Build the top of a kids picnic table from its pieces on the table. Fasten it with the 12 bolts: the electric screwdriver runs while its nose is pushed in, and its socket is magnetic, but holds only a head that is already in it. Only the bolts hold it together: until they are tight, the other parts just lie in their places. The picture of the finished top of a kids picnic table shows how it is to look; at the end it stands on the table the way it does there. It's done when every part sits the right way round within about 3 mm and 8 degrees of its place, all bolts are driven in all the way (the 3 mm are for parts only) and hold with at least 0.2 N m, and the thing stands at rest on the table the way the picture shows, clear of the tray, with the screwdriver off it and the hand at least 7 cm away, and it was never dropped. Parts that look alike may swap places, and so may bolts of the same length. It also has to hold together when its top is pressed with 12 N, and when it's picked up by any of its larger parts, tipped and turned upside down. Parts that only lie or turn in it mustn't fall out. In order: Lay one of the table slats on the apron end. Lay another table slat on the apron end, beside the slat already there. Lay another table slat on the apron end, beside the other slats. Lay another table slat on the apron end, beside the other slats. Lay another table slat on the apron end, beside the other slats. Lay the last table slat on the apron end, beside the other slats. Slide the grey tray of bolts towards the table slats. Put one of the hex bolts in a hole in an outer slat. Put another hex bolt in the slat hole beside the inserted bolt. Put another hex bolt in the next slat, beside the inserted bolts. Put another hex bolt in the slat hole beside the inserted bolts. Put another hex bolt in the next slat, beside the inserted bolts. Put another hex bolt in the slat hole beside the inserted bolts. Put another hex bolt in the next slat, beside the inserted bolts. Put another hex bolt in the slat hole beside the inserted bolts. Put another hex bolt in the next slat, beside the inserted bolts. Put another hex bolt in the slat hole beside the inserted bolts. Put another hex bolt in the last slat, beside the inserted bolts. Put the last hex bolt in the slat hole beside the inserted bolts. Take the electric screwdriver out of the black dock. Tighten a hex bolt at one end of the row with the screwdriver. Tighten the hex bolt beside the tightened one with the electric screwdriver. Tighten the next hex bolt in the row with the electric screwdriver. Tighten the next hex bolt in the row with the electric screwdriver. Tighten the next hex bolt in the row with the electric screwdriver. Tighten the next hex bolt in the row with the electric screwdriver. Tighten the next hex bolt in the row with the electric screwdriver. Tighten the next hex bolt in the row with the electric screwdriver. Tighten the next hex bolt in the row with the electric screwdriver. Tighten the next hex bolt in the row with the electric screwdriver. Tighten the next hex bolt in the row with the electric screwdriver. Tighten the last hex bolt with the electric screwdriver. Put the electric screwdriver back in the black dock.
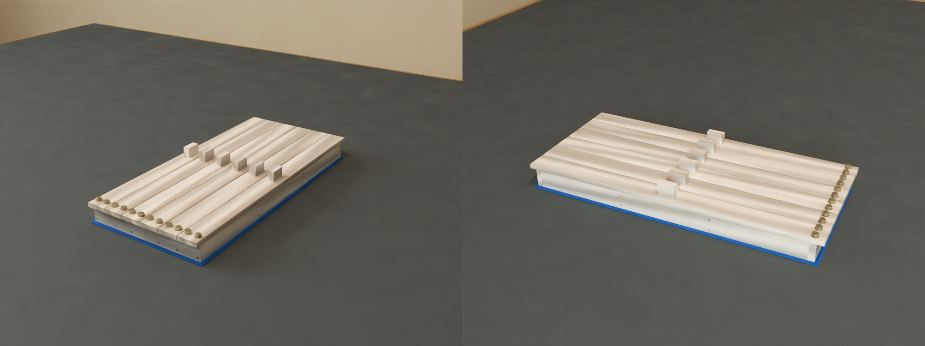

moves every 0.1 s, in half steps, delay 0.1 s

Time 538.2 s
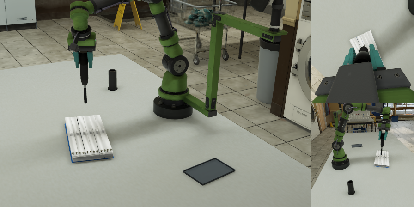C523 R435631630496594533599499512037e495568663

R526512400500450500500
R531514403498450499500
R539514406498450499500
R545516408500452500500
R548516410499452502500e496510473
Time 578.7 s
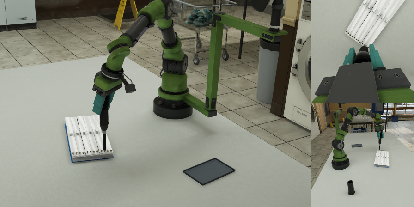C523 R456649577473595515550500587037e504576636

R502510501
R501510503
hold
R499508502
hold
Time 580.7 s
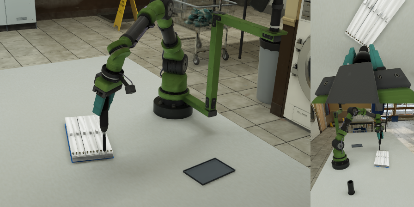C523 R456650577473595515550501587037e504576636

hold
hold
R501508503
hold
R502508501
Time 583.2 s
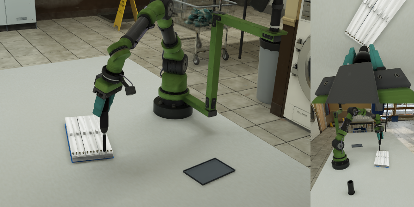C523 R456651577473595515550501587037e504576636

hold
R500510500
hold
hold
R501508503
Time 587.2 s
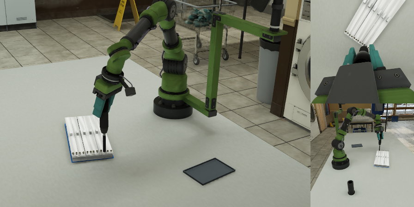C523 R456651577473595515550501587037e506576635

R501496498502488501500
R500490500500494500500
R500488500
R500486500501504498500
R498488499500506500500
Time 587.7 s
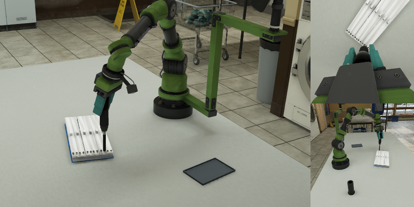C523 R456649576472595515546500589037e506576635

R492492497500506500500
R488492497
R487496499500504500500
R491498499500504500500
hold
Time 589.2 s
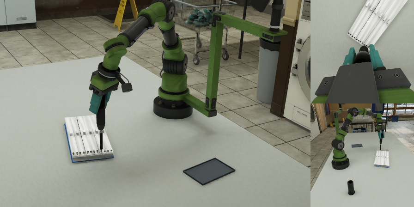C523 R453648576473595516550500587037e505577634

hold
hold
hold
hold
R500500500
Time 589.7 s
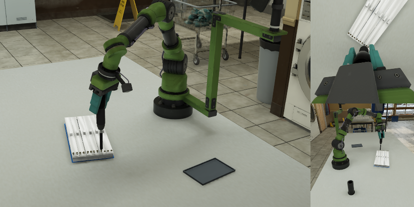C523 R453648576473595516550500587037e505577634

R500502500
R500504500
R500504500
R500504500
R500504500
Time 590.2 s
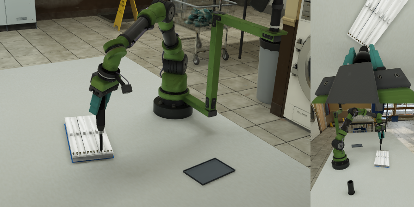C523 R453649576473595516550500587037e505577634

R502506501
R501510503
R501510503
R499506502
hold
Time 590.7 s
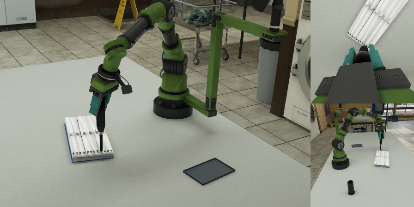C523 R453650576473595515550500587037e505577634

hold
hold
hold
hold
hold
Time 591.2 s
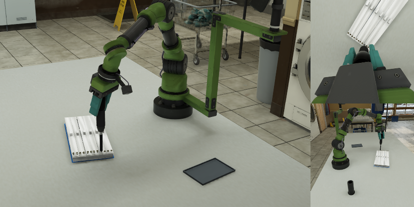C523 R453650576473595515550500587037e505577634

hold
hold
hold
hold
hold
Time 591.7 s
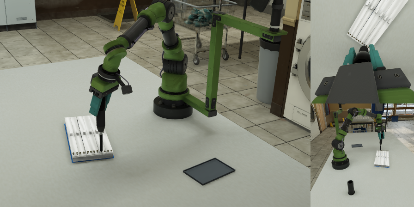C523 R453650576473595515550500587037e505577634

hold
hold
hold
hold
hold
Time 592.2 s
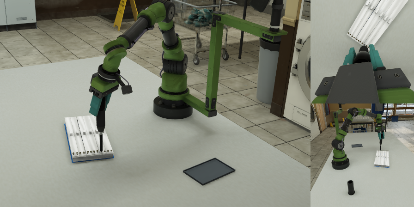C523 R453650576473595515550500587037e505577634

hold
hold
hold
R499508502
hold
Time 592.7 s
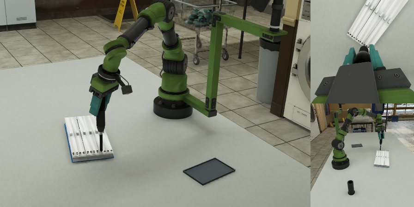C523 R453650576473595515550500587037e505577634

hold
R499508502
hold
hold
R501508503
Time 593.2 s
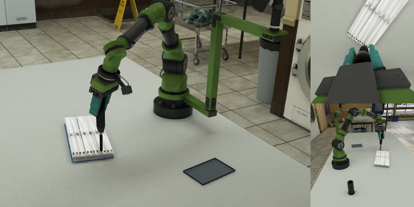C523 R453650576473595515550500587037e505577634

hold
R499508502
R499510502
hold
hold
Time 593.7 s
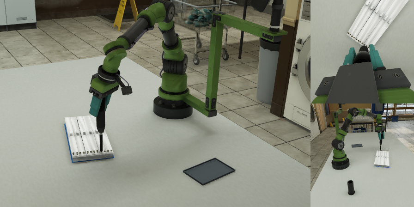C523 R453650576473595515549500587037e505577634

hold
hold
hold
hold
R499510502
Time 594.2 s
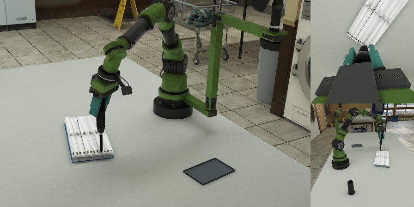C523 R453650576473595515549500587037e505577634

hold
hold
hold
hold
hold
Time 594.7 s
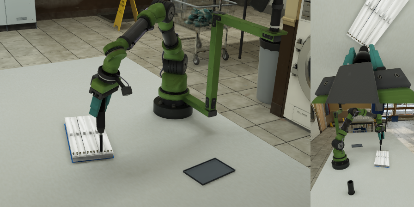C523 R453651576473595515549500587037e505577633

hold
hold
R501510503
hold
hold
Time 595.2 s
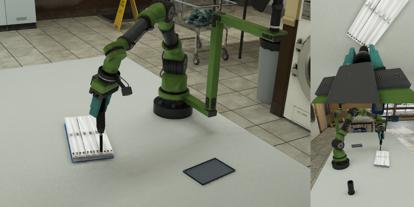C523 R453651576473595515550500587037e505577634

R499508502
hold
hold
hold
R499510502
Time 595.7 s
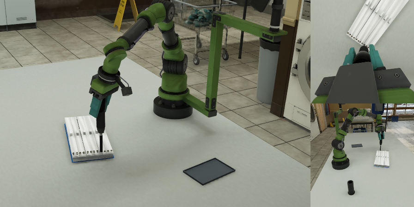C523 R453651576473595515550500587037e505577634

hold
hold
hold
hold
hold
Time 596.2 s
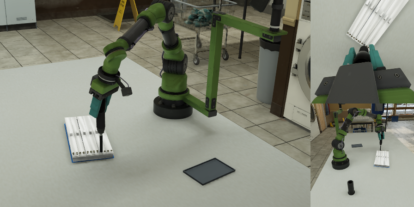C523 R453651576473595515550500587037e505578633

hold
R499510502
hold
hold
hold
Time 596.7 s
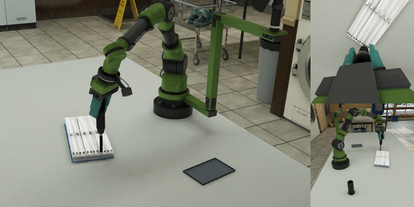C523 R453651576473595515549500587037e504578633

hold
Re513502491
hold
hold
hold
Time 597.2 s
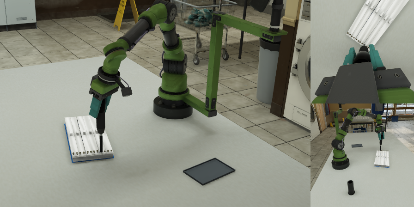C523 R453651576473595515549500587037e506578633

hold
hold
hold
hold
hold
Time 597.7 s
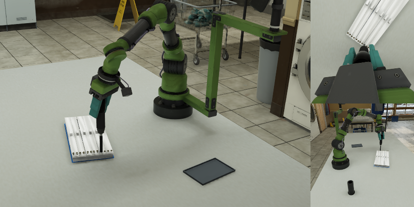C523 R453651576473595515550500587037e506578633

hold
hold
hold
hold
hold
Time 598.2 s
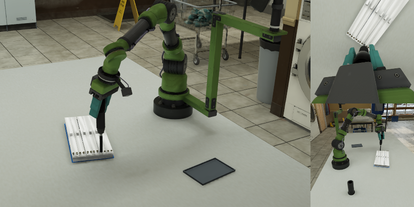C523 R453651576473595515550500587037e506578633

hold
hold
hold
hold
hold
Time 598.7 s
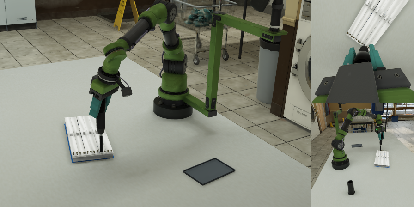C523 R453651576473595515550500587037e506578633

hold
hold
hold
hold
hold
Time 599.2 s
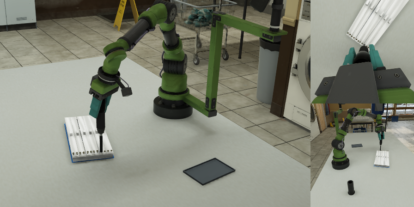C523 R453651576473595515550500587037e506578633

hold
hold
hold
hold
hold
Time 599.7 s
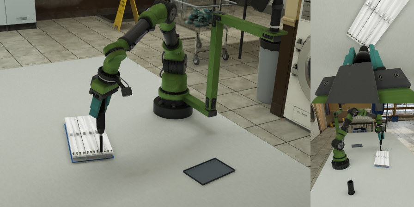C523 R453651576473595515550500587037e506578633

hold
hold
hold
hold
hold
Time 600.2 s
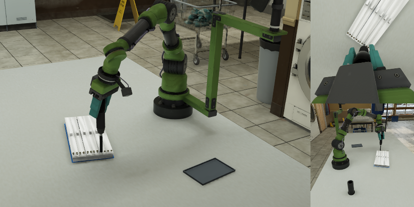C523 R453651576473595515550500587037e506578633

hold
hold
hold
R500508500
R500504500502494501500
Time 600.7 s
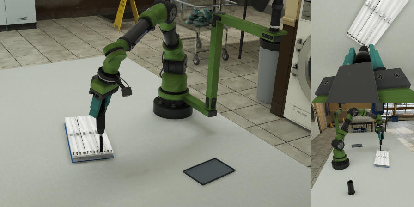C523 R453651576473595516550500587037e506578632

R500500500502488501500
R500494500500492500500
R498490499
R498488499500502500500
R497486501500504500500
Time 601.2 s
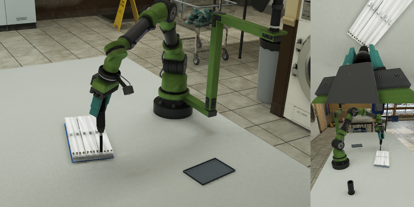C523 R453649576472595515545500589037e506577633

R491490499500506500500
R486494496500506500500
R486496496499504502500
R488498497499504502500
hold
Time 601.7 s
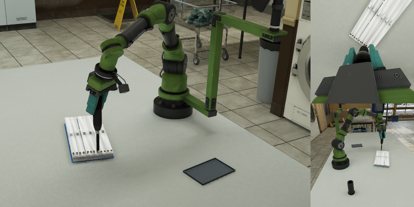C523 R450648575472595515549500587037e505578632

R498498499
hold
hold
hold
hold
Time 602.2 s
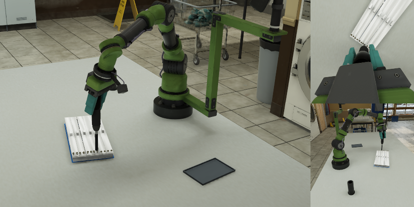C523 R450648575472595515550500587037e505579631

hold
hold
hold
hold
hold
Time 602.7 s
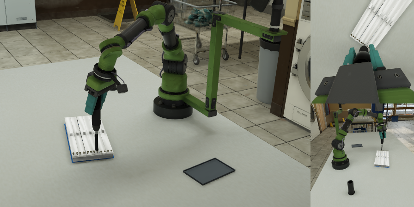C523 R450648575472595515550500587037e505579631

hold
hold
hold
hold
hold
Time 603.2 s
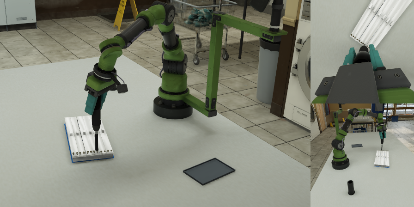C523 R450648575472595515550500587037e505579631

hold
hold
hold
hold
hold
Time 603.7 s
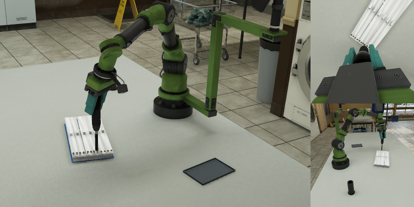C523 R450648575472595515550500587037e505579631

hold
hold
hold
hold
hold
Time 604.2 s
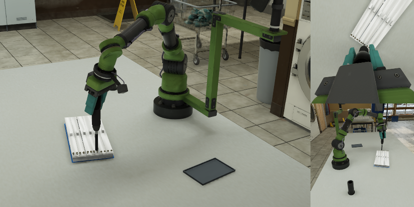C523 R450648575472595515550500587037e505579631

hold
hold
hold
hold
hold
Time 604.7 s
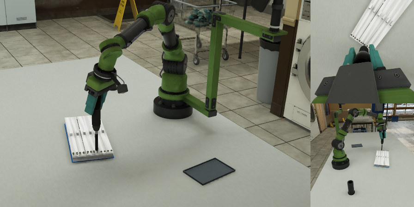C523 R450648575472595515550500587037e505579631

hold
hold
hold
hold
hold
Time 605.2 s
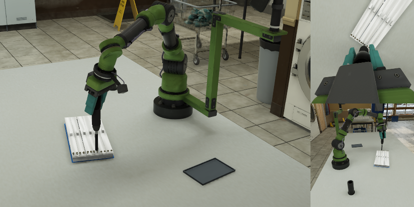C523 R450648575472595515550500587037e505579631

hold
hold
hold
hold
hold
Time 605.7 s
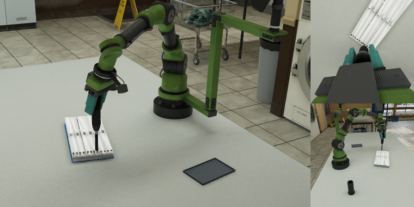C523 R450648575472595515550500587037e505579631

R502500501
R502502501
R503502499
R503502499
R500504500
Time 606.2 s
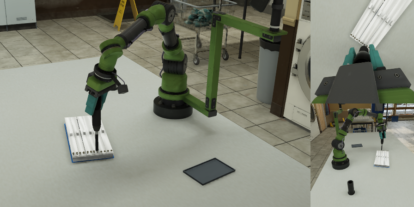C523 R450648575472595515550500587037e505579632

R500504500501500498500
hold
hold
hold
hold
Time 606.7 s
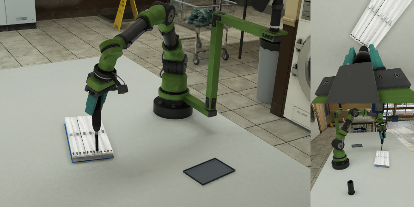C523 R450648575473595516550500587037e505579631

hold
hold
hold
hold
R502502501
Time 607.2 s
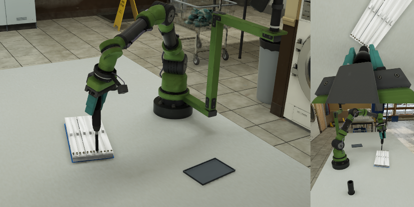C523 R450648575473595516550500587037e505579631

R503502502
R505502503
R503500502
R504500500
hold
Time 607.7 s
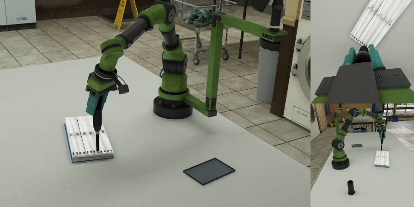C523 R450649575472595515550500587037e505578632

R502500501
R499500502
hold
R499504502
R500508500
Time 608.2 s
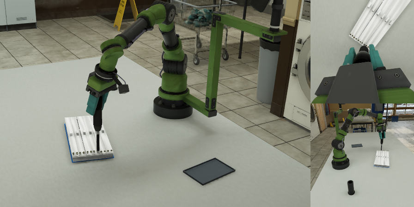C523 R451649575473595515550500587037e505578632

R502510501
R502510501
R501510503
hold
hold
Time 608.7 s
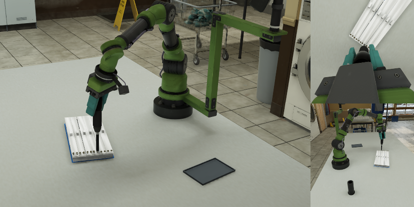C523 R450649575472595515550501587037e505578632

hold
hold
hold
hold
hold
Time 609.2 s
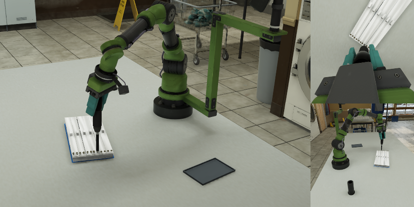C523 R450649575472595515550501587037e505578632

hold
hold
hold
hold
hold
